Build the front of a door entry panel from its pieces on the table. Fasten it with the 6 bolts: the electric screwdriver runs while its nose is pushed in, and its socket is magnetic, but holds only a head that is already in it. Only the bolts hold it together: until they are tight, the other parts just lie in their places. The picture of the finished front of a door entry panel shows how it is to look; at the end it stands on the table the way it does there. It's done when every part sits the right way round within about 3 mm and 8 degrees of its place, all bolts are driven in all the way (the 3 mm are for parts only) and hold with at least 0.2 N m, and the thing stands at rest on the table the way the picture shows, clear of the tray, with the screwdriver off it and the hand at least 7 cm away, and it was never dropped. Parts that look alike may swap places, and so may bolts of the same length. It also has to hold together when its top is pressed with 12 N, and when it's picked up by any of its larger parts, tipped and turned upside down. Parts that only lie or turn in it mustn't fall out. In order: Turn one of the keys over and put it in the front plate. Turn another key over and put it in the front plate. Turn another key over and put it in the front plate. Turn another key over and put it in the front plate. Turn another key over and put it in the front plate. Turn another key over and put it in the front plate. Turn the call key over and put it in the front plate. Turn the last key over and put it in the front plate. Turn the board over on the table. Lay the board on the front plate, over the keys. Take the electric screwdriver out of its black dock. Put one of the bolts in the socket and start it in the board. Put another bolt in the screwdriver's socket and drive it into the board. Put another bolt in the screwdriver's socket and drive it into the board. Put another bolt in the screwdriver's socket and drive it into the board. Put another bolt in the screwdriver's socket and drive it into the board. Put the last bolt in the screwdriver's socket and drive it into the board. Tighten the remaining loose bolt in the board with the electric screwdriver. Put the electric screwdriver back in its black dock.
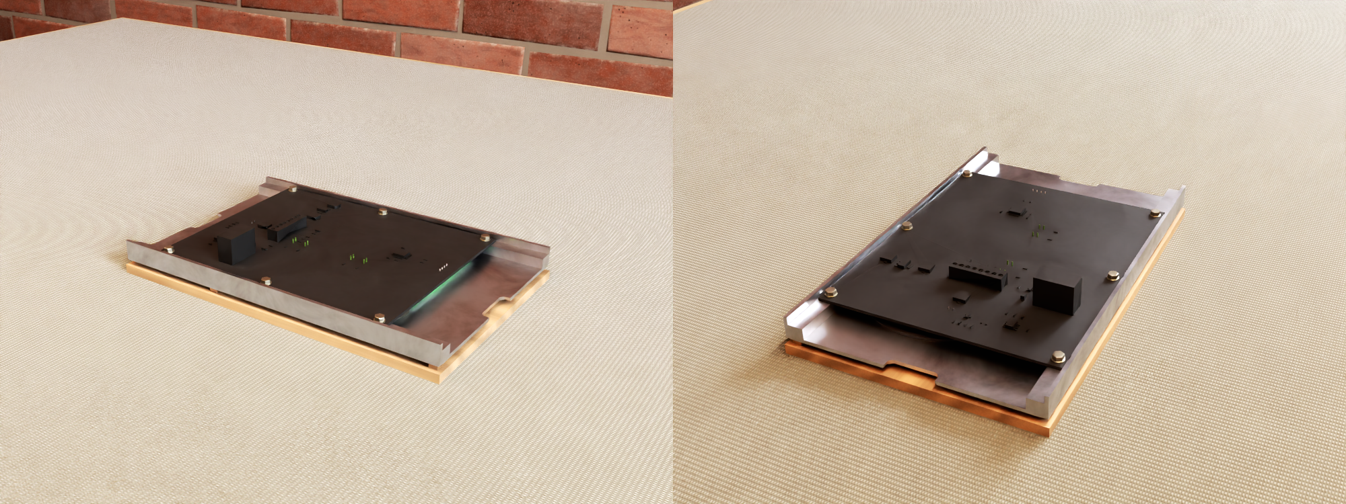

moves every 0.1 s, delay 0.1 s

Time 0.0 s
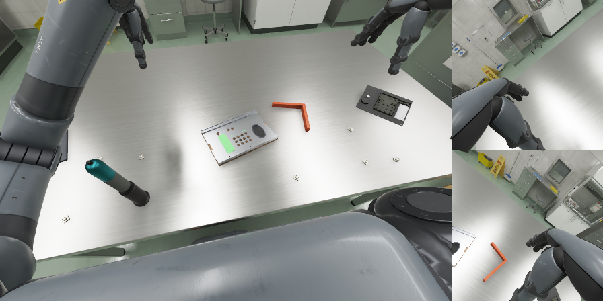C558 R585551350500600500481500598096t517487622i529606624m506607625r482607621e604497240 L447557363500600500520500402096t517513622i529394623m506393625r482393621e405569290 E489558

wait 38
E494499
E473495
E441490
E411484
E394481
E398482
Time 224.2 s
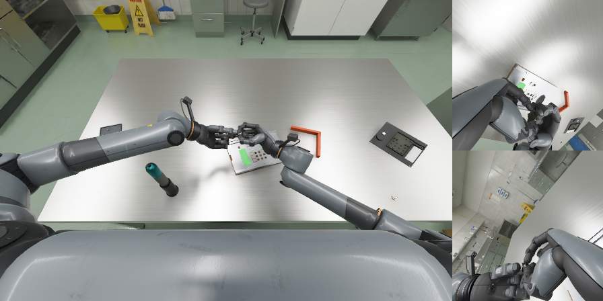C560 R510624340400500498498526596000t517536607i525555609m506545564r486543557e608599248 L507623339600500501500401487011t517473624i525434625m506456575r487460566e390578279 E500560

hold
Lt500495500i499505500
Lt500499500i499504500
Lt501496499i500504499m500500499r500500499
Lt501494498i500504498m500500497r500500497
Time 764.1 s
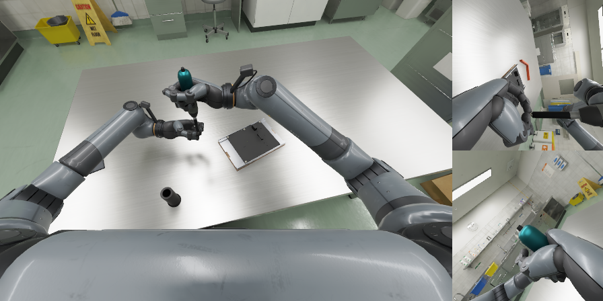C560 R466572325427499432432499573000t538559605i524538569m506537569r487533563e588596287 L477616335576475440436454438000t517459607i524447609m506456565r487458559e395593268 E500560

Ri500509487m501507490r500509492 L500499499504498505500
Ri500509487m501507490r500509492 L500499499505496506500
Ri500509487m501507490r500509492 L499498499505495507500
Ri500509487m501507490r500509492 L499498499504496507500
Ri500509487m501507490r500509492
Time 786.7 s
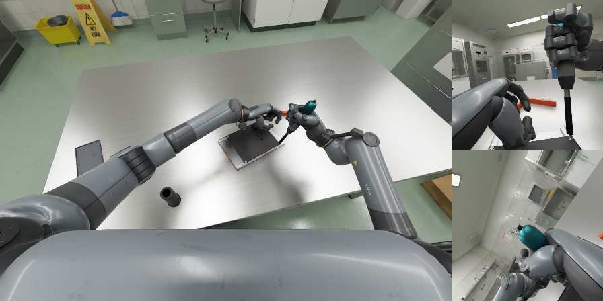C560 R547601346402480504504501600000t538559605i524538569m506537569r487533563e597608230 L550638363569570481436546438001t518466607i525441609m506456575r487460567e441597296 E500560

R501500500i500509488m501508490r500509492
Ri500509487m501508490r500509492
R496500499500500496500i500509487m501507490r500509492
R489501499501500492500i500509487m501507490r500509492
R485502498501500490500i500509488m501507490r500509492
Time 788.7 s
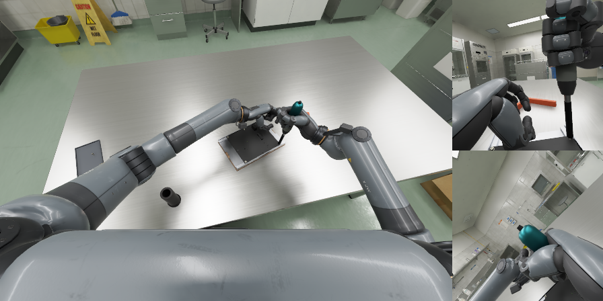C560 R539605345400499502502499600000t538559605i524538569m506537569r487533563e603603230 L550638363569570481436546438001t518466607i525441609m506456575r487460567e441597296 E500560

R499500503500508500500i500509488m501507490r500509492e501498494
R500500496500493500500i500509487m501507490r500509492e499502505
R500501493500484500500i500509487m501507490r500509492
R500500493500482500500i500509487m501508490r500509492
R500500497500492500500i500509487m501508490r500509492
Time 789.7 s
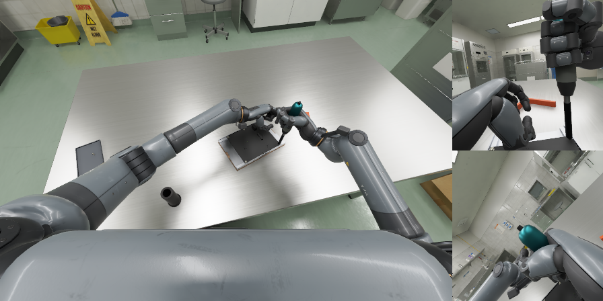C560 R539605345400499503503499600000t538559605i524538569m506537569r487533563e602604231 L550638363569570481436546438001t518466607i525441609m506456575r487460567e441597296 E500560

Ri500509487m501507490r500509492
Ri500509487m501507490r500509492
R500501500i500509488m501508490r500509492
R500502500i500509488m501508490r500509492
R500504500500500501500i500509487m501508490r500509492
R500505500i500509487m501507490r500509492
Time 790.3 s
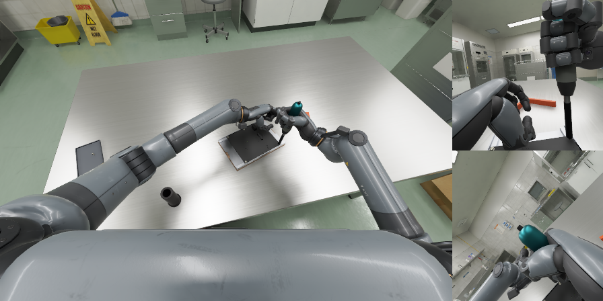C560 R539605345400499504504499600000t538559605i524538569m506537569r487533563e602604231 L550638363569570481436546438001t518466607i525441609m506456575r487460567e441597296 E500560

R500505500i500509487m501507490r500509492
Ri500509487m501508490r500509492
Ri500509487m501508490r500509492
Ri500509488m501508490r500509492
R501503500i500509488m501507490r500509492
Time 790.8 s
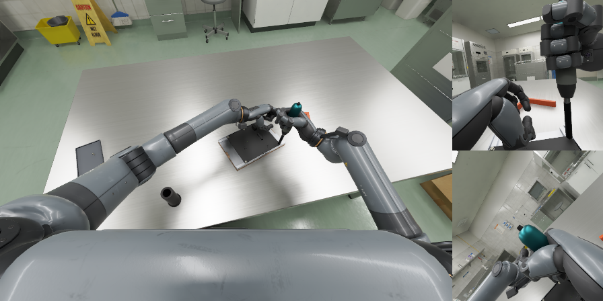C560 R539606345400499504504498600000t538559605i524538569m506537569r487533563e602604231 L550638363569570481436546438001t518466607i525441609m506456575r487460567e441597296 E500560

Ri500509487m501507490r500509492
Ri500509487m501508490r500509492
Ri500509487m501508490r500509492
Ri500509488m501508490r500509492
R501503501i500509488m501508490r500509492
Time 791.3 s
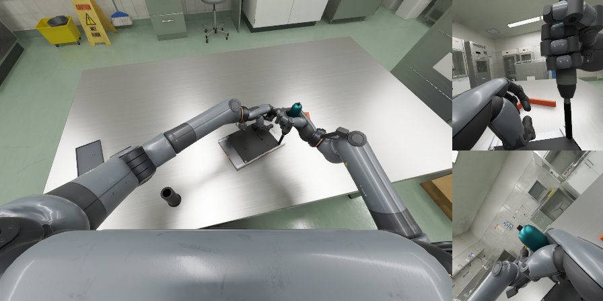C560 R539606345400499503503498600000t538559605i524538569m506537569r487533563e602604231 L550638363569570481436546438001t518466607i525441609m506456575r487460567e441597296 E500560

Ri500509487m501507490r500509492
R500504500i500509487m501507490r500509492
Ri500509487m501508490r500509492
Ri500509487m501508490r500509492
Ri500509488m501508490r500509492
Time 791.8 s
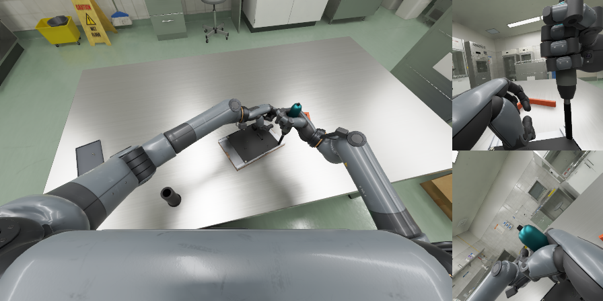C560 R539606345400499504504498600000t538559605i524538569m506537569r487533563e602604231 L550638363569570481436546438001t518466607i525441609m506456575r487460567e441597296 E500560

Ri500509488m501508490r500509492
Ri500509487m501508490r500509492
Ri500509487m501508490r500509492
Ri500509487m501508490r500509492
Ri500509487m501508490r500509492
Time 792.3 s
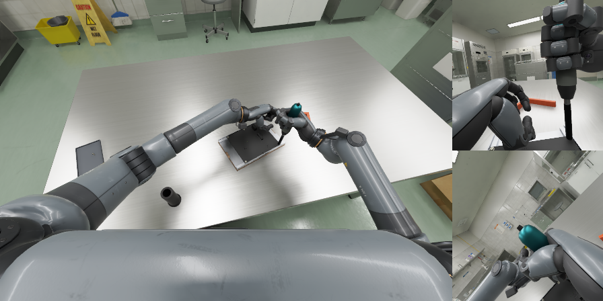C560 R539606345400499503503498600000t538559605i524538569m506537569r487533563e602604231 L550638363569570481436546438001t518466607i525441609m506456575r487460567e441597296 E500560

Ri500509487m501508490r500509492
R500504500i500509488m501508490r500509492
Ri500509488m501508490r500509492
Ri500509487m501508490r500509492
R501503500i500509487m501508490r500509492
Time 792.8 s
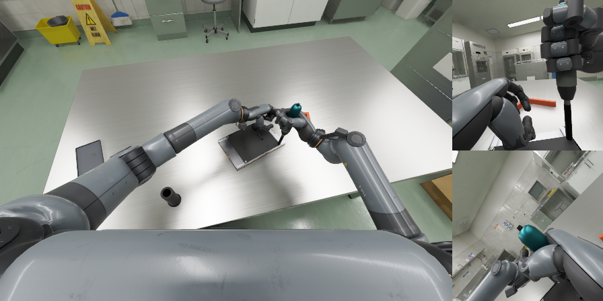C560 R538607345400499504504498600000t538559605i524538569m506537569r487533563e602604231 L550638363569570481436546438001t518466607i525441609m506456575r487460567e441597296 E500560

Ri500509487m501508490r500509492
Ri500509487m501508490r500509492
Ri500509488m501508491r500509493
Ri500509488m501508491r500509493
Ri500509488m501508491r500509492
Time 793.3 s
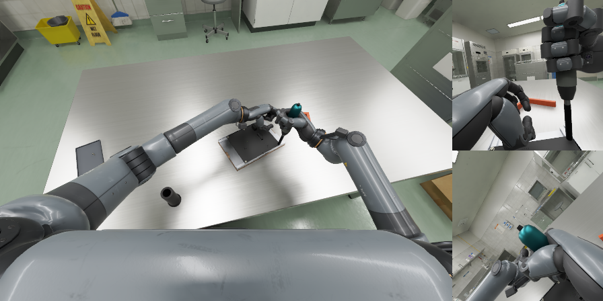C560 R539607345400499503503498600000t538559605i524538569m506537569r487533563e601604231 L550638363569570481436546438001t518466607i525441609m506456575r487460567e441597296 E500560

Ri500509488m501508490r500509492
Ri500509488m501507490r500509492
Ri500509488m501507490r500509492
Ri500509488m502507490r500509492
Ri500509488m502507490r500509492
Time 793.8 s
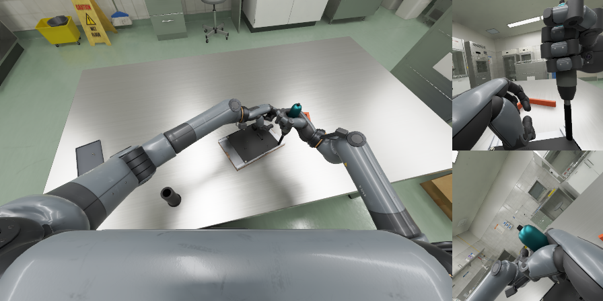C560 R539607345400499503503498600000t538559605i524538569m506537569r487533563e602604231 L550638363569570481436546438001t518466607i525441609m506456575r487460567e441597296 E500560

Ri500509488m502507490r500509492
Ri500509488m502507490r500509492
Ri500509487m502507490r500509492
Ri500509487m502507490r500509492
Ri500509487m502507490r500509492
Ri500509488m502507490r500509492
Ri500509488m502507490r500509492
Ri500509487m502507490r500509492
Ri500509487m502507490r500509492
Ri500509487m502507490r500509492
Ri500509487m502507490r500509492
Ri500509487m502507490r500509492
Ri500509488m502507490r500509492
Ri500509488m502507490r500509492
Ri500509487m502507490r500509492
Ri500509487m502507490r500509492
Ri500509487m502507490r500509492
Ri500509487m502507490r500509492
Ri500509487m502507490r500509492
Ri500509487m502507490r500509492
Ri500509487m502507490r500509492
Ri500509487m502507490r500509492
Ri500509487m502507490r500509492
Ri500509487m502507490r500509492
Ri500509487m502507490r500509492
Ri500509487m502507490r500509492
Ri500509487m502507490r500509492
Ri500509487m502507490r500509492
Ri500509487m502507490r500509492
Ri500509487m502507490r500509492
Ri500509487m502507490r500509492
Ri500509487m502507490r500509492
Ri500509487m502507490r500509492
Ri500509487m502507490r500509492
Ri500509487m502507490r500509492
Ri500509487m502507490r500509492
Ri500509487m502507490r500509492
Ri500509487m502507490r500509492
Ri500509487m502507490r500509492
Ri500509487m502507490r500509492
Ri500509487m502507490r500509492
Ri500509487m502507490r500509492
Ri500509487m502507490r500509492
Ri500509487m502507490r500509492 L495498499
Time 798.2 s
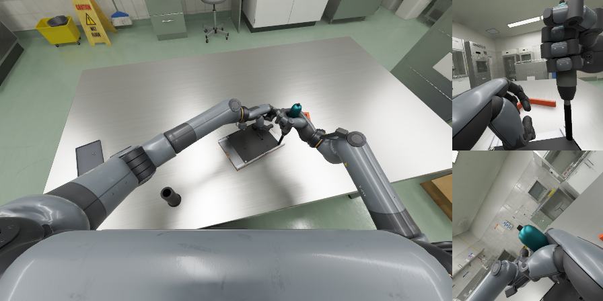C560 R539607345400499504504498600000t538559605i524538569m506537569r487533563e602604231 L550638363569570481436546438001t518466607i525441609m506456575r487460567e441597296 E500560

R500502501i500509487m502507490r500509492 L484495496
R502500502499500502500i500509487m502507490r500509492 L471492491503504502500e467498497
R505499503497500504500i500509487m502507490r500509492 L460491486509512506500
R510499507495500507500i500509487m502507490r500509492 L455491483512519510500
R515498511493500511500i500509488m502508490r501509492 L453492482513521511500
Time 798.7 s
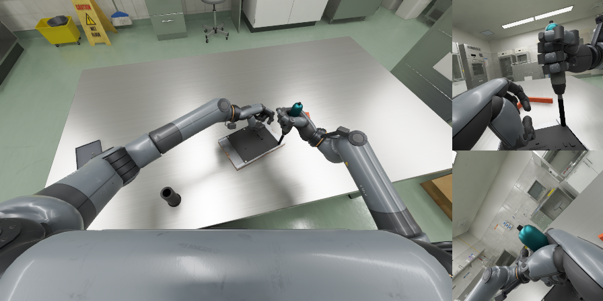C560 R541605346400495503503502600000t538559605i524538569m506537569r487533563e602604232 L533634357559578479424546454001t518466607i525441609m506456575r487460567e426595294 E500560

R519498513491501513500i500509488m502508490r500509492 L451493482513522511500
R520500514490501513500i500509488m502508490r500509492 L450495483512522511500e471482500
R518501514491500513500i500509487m502508490r500509492 L450494486511521511500
R515501511493500511500i500509487m502507490r501509492 L451495487509521511500
R512501508495500508500i500509487m502508490r500509492 L451496486508521511500
